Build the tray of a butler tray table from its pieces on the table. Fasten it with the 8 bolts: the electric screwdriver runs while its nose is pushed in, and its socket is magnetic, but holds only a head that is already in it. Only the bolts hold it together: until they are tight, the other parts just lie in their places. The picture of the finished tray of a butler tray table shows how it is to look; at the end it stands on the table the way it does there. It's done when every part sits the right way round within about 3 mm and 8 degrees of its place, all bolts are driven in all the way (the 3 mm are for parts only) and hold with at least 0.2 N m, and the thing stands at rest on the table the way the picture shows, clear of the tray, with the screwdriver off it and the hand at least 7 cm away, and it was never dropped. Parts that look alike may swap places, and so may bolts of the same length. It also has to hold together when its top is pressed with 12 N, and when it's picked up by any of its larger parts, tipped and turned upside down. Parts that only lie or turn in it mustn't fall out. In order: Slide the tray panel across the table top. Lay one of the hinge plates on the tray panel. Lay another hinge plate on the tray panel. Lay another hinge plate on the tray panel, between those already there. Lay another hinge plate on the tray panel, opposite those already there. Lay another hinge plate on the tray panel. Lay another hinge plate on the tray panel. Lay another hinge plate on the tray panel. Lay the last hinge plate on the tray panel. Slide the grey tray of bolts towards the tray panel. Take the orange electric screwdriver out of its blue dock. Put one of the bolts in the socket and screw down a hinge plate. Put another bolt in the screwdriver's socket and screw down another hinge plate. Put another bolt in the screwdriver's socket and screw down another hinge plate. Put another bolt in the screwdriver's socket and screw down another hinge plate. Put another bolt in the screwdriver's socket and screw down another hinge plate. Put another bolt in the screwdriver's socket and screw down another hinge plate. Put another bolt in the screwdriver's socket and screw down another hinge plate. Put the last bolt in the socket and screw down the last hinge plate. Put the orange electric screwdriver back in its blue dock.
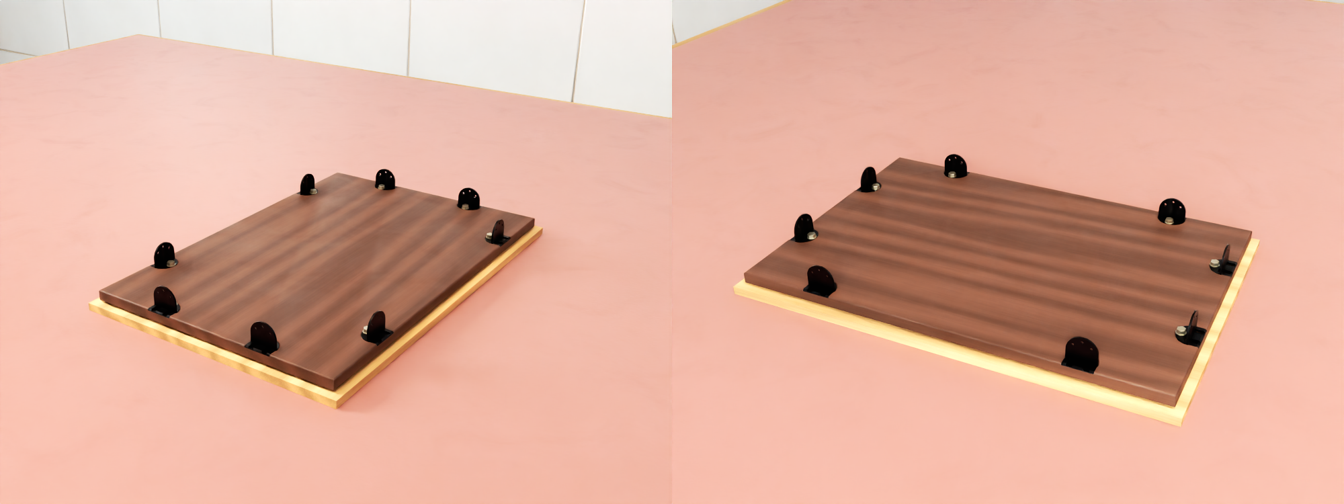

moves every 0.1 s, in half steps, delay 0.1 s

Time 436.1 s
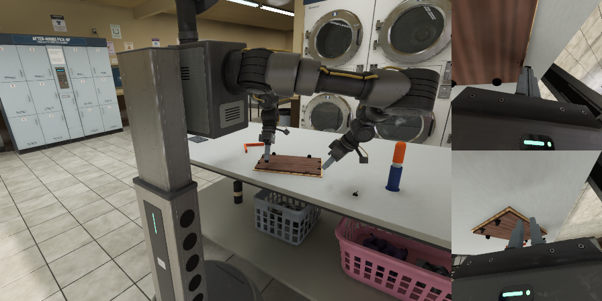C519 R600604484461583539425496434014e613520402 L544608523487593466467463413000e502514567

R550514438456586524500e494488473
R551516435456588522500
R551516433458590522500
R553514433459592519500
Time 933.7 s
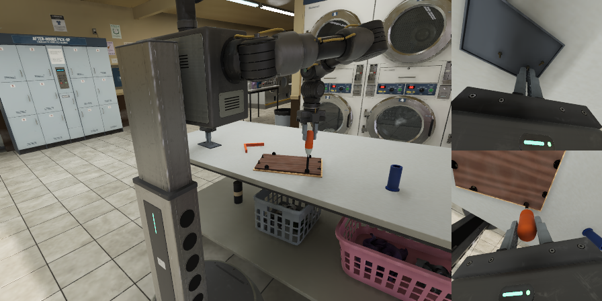C519 R589580508500600500599500515034e612486458 L464622655500600500415500553005e452528597

hold
hold
hold
hold
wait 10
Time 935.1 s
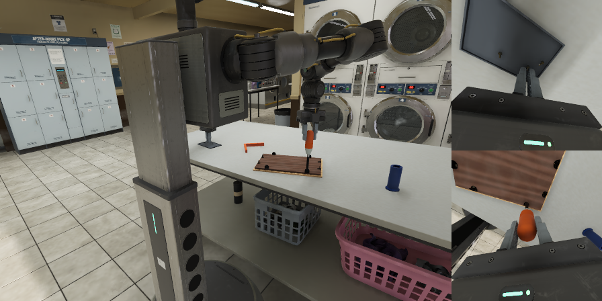C519 R589580508500600500599500515034e612486458 L464622655500600500415500553005e452528597

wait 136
L500502500500500500495
hold
hold
hold
hold
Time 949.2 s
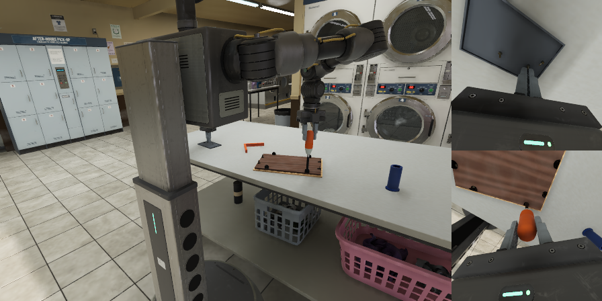C519 R589580508500600500599500515034e612486458 L464622655500600500415500553002e452528597

R498502502
R500506502
R500510502 L500498500
R502510500 L500488500e488484511
R502512498 L502474498500502500500
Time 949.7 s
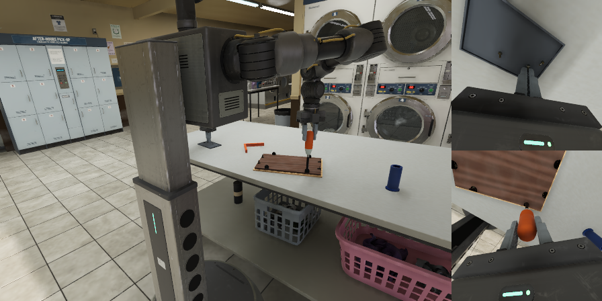C519 R589580508500600500599500515034e612486458 L464622655500600500415500553002e452528597

R500510498 L503460493500506498500
R500510498 L513454483498518498500
R500510500 L526454472497536497500
R500510500 L546470451494556493500
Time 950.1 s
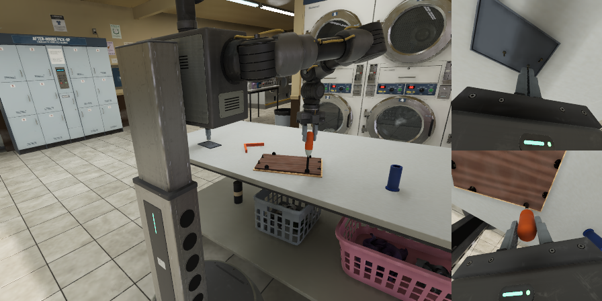C519 R589581508500600500599500515034e612487458 L465615654500600500418500558002e443520602

R502512500 L563484435495574489500
L573498422495584487500
L578500419497590484500e491480504
L576500418497592484500
